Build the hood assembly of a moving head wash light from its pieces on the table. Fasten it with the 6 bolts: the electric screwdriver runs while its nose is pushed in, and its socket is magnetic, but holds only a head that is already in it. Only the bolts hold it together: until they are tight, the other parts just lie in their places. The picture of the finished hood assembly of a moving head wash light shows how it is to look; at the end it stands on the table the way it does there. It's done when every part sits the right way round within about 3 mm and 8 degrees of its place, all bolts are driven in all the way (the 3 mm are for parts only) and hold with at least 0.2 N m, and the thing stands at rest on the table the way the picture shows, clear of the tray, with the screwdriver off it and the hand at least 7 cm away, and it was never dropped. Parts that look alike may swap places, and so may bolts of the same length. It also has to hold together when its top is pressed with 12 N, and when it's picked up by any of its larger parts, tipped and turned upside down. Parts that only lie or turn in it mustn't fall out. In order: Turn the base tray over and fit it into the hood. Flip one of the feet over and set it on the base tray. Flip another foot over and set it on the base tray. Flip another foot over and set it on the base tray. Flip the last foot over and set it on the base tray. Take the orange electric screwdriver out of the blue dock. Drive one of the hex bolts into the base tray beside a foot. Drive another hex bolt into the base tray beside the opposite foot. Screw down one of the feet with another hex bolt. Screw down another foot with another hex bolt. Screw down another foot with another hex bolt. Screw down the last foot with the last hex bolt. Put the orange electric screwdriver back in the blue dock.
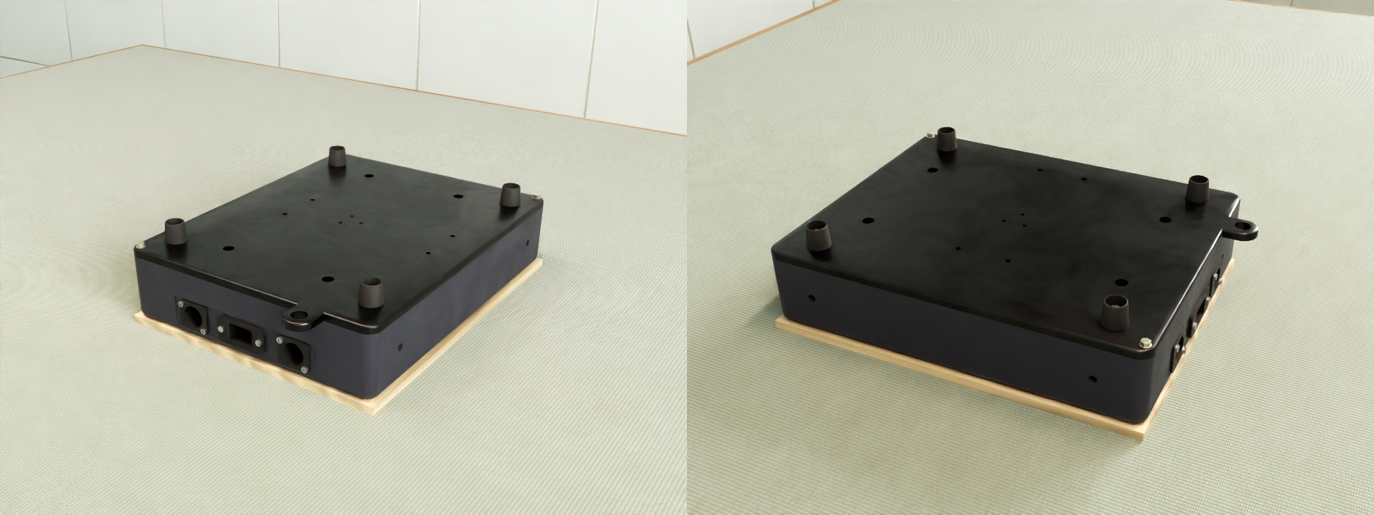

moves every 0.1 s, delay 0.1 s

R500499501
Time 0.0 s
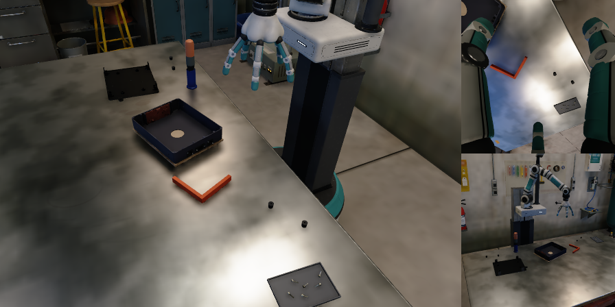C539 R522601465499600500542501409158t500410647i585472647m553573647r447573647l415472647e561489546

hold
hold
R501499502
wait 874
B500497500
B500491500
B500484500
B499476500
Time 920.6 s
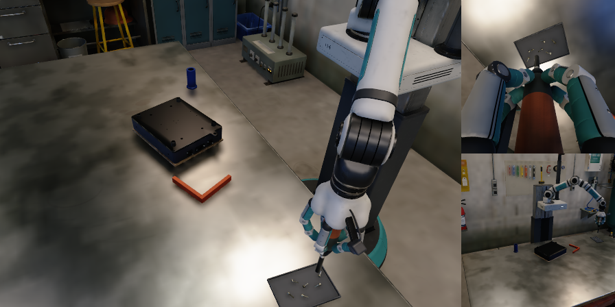C539 R552640355499600501453499588030t500478645i520494646m513518646r485520646l477493646e581518433

R514529511500525500500
R511526509500522500500
R509519506500517501500r513472481
R507511505500511501500
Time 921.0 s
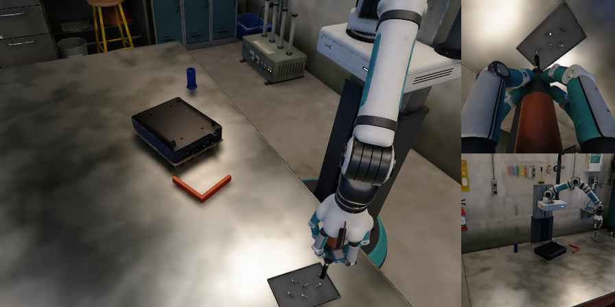C539 R556652358499600501484499599030t500478645i520494646m513518646r485520646l477493646e582521431

R504505503500506500500
R501500502r514471480
hold
hold
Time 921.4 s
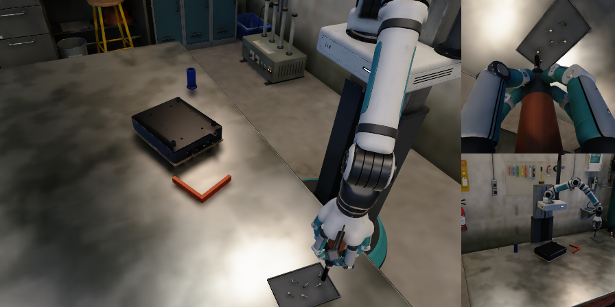C539 R557654358499600501489499599030t500478645i520494646m513518646r485520646l477493646e582522430

Rr513472481
hold
hold
Rr514471480
hold
hold
Rr513472481
hold
Rl533515473
Rr514471480
Rm483482486
Rr513472481
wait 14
Rt499516492
hold
hold
hold
hold
hold
hold
hold
hold
hold
hold
hold
hold
R500498500
R498499498
R496500497
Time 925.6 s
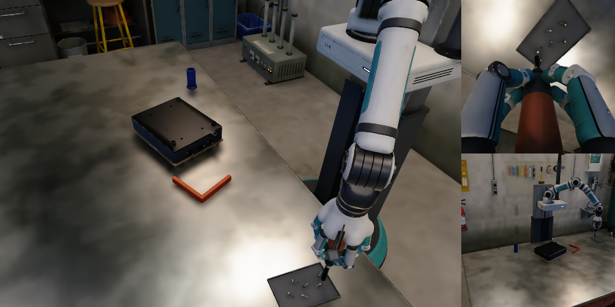C539 R557654358499600501489499599030t500478645i520494646m513518646r485520646l477493646e582522430

R495501497
R497502498
R499502499
R500501500
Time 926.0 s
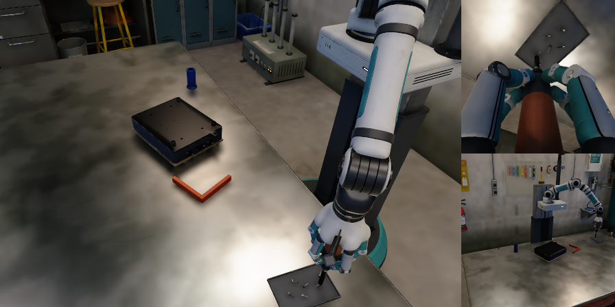C539 R555655357499600501489499599030t500478645i520494646m513518646r485520646l477493646e581525429

R501500501
hold
hold
R500498501
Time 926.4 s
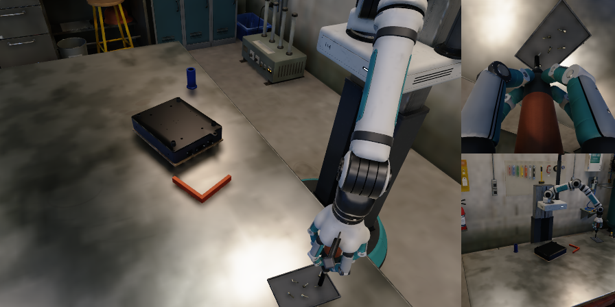C539 R555656356499600501489499599030t500478645i520494646m513518646r485520646l477493646e581526429

Rt499517491
Rt499517491
hold
R501499501t499516491
Rt499516491
hold
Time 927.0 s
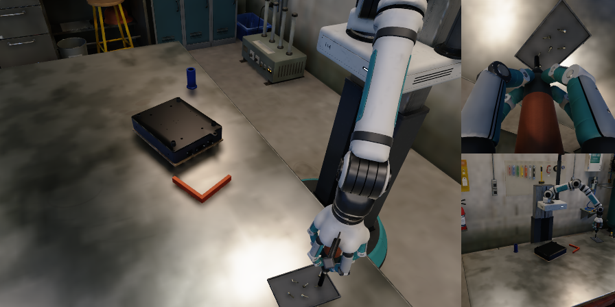C539 R555656356499600501489499599030t500478645i520494646m513518646r485520646l477493645e581526429

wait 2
Rt499516491
Rt499516491
Rt499516491
Rt499516491
Rt499516491
Rt499516491
Rt499516491
Rt499516491
Rt499516491
Rt499516491l533514474
Rt499516491
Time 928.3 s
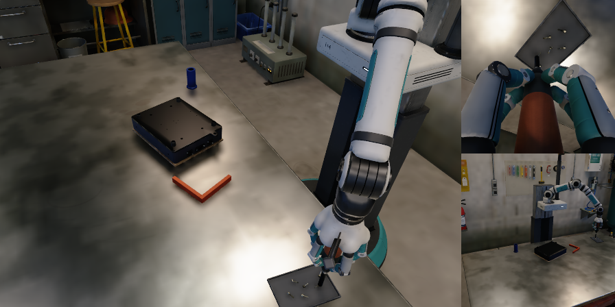C539 R555656356499600501489499599030t500478645i520494646m513518646r485520646l477493645e581526428

Rt499516491
Rt499516491
Rt499516491
Rt499516491
Rt499516491
Rt499516491
Rt499516491
Rt499516491
Rt499516491
R500499502500495500500t499516491
R501499502499483500500t499516491
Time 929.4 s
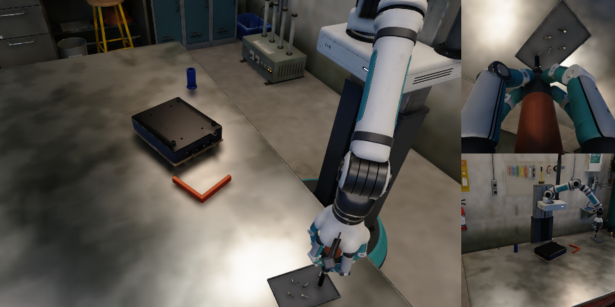C539 R555656356499600501486499599030t500478645i520494646m513519646r485520646l477493645e581526429

R502499501499472500500t499516491
R503499501500464500500t499516491
R503499501500460500500t499516491
R505499501500459500500t499516491
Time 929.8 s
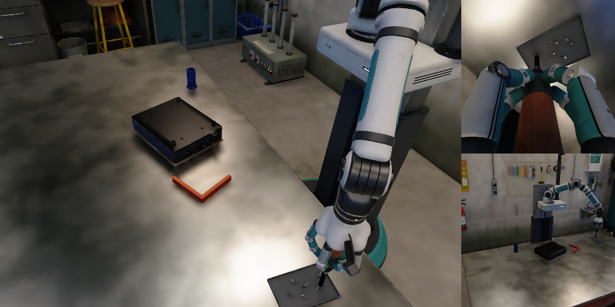C539 R556656356499600501441499581030t500478645i520494646m513519646r485520646l477493645e581525429

R507498500500459500500t499516491
R508498498500459500500t499516491
R508499498500459500500t499516491
R508499498500459500500t499516491
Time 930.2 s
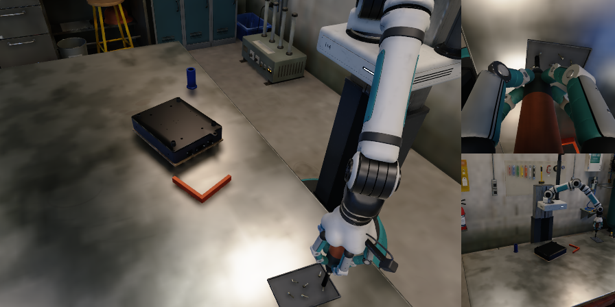C539 R559656355498600500406498533030t500478645i520494646m513519646r485520646l477493645e583525428

R509498498500459499500t499516491
R509499498499459499500t499516491
R508499499499461500500t499516491
R507499500500467500500t499516491
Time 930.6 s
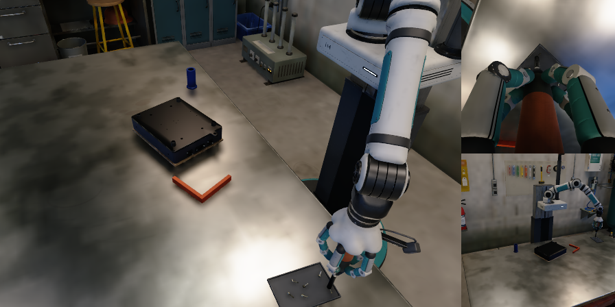C539 R562656354499600499402498481030t500478645i520494646m513519646r485520646l477493645e584525428

R506499500500475500500t499516491l533515474
R503499500500487500500t499516491
Rt499516491
Rt499516491
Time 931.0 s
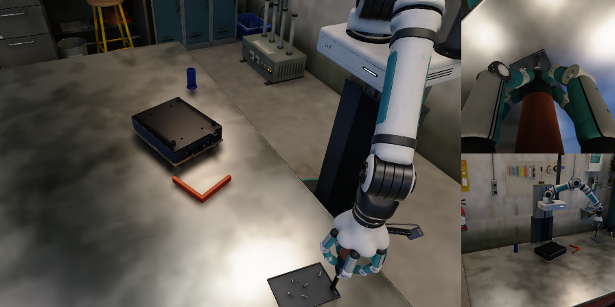C539 R564656354498600500412498453030t500478645i520494646m513519646r485520646l477493645e585525428

Rt499516491
Rt499516491
Rt499516491
Rt499516491
Rt499516491
Rt499516491
Rt499516491m484481486
Rt499516491
Rt499516491
Rt499516491
Rt499516491
Rt499516491
Rt499516491
Rt499516491
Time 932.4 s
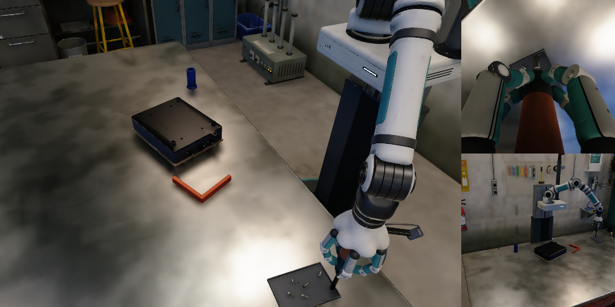C539 R564656354498600500412498453030t500478645i520494646m513518646r485520646l477493645e585525428

Rt499516491
Rt499516491
Rt499516491r513472482
Rt499516491
Rt499516491
Rt499516491
Rt499516491
Rt499516491
Rt499516491
Rt499516491
Rt499516491
Rt499516491
Rt499516491
Rt499516491i470508478
Rt499516491
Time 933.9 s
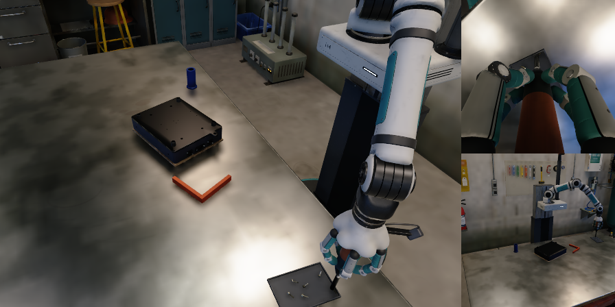C539 R564656354498600500412498453030t500478645i520494646m513518646r485520646l477493645e585525428

Rt499516491
Rt499516491
Rt499516491
Rt499516491
Rt499516491
R502498500499502500500t499516491
R504498499499507500500t499516492m483482486
R505499498500508500500t499516491
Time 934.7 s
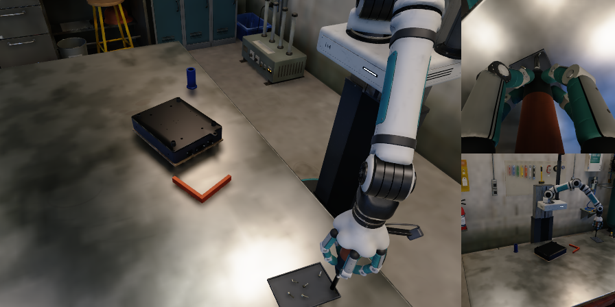C539 R564656353498600499411498454030t500478645i520494646m513518646r485520646l477493645e585525428

R505499498t499516491
R504498499t499516491
R503497501t499516491
R502495502t499517491
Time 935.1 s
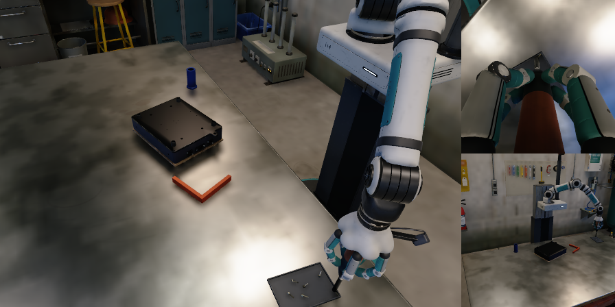C539 R566656352498600500408498460030t500478645i520494646m513519646r485520646l477493645e586525427

R501493502t499517491
R500492501t499516491
R500491501t499516491r514471480
R497492502500501497500t499516491
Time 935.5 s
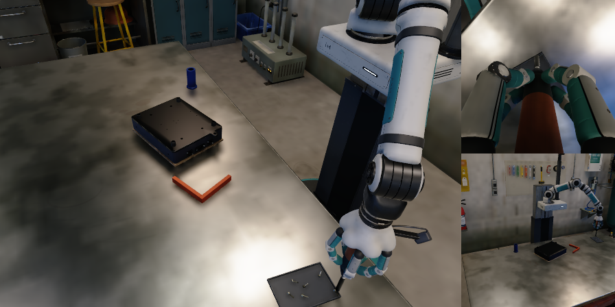C539 R566654352498600499408498460030t500478645i520494646m513519646r485520646l477493646e587524428

R493495503499502494500t499516491i470508479r514472481
R486497505498505490500t499516491
R481498508497507485500t499516492
R476500512496509480500t499516491r514471480
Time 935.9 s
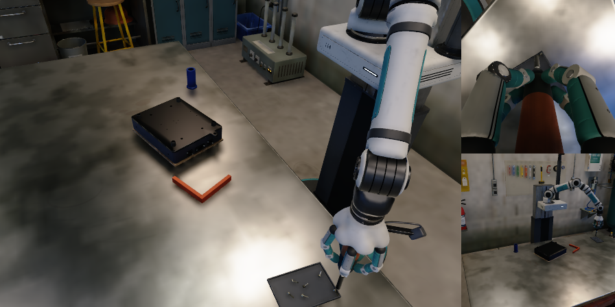C539 R563653353506600498407505464030t500478645i520494646m513519646r485520646l477493646e583524429

R472502515494510477500t499516491
R472505518491511477500t499516492r514472481
R476508521489511477500t499516491
R480510523488512478500t499516491
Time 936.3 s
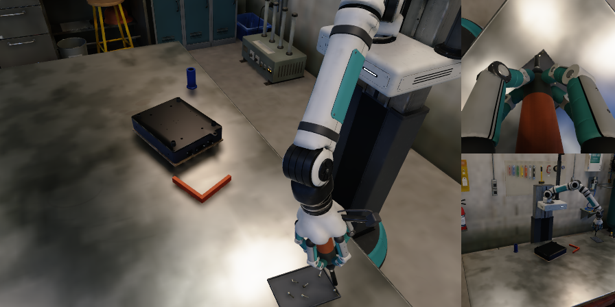C539 R553655358536593487408532475030t500478645i520494646m513519646r485520646l477493646e567528433

R481511524488513479500t499516491
R484512525487515481500t499516491l533514474
R489514527486516482500t499516492
R494516528485517483500t499516492
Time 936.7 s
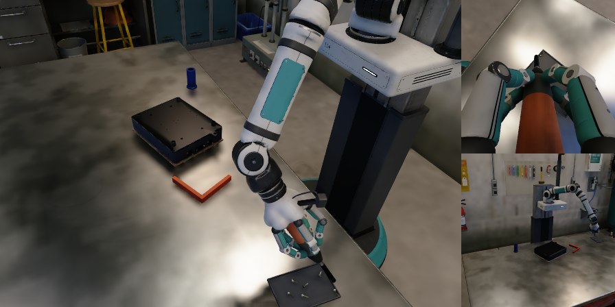C539 R545661368558571460420558485030t500478645i520494646m513519646r485520646l477493645e549537442

R498516528485518485500t499516492
R503516527486519488500t499516491m484481485
R507515524488519491500t499516491
R507513518491515494500t499516491
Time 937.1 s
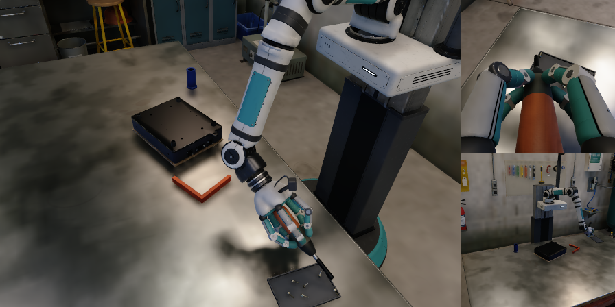C539 R545668378556547432430571492030t500479645i519494646m513519646r485521646l477493645e540545449

R505511510495508497500t499516491
R502507504498503499500t499516491
R501503502500501500500t499516491
Rt499516491
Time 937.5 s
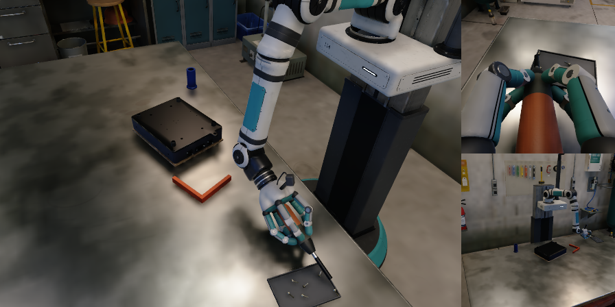C539 R546672381550540423432573494030t500479645i519494646m513519646r485521646l477493645e539549449

Rt499516491
Rt499516491
Rt499516491
Rt499516491
Rt499516491
Rt499516491
Rt499516491
Rt499515491
Rt499515491
Rt499515491
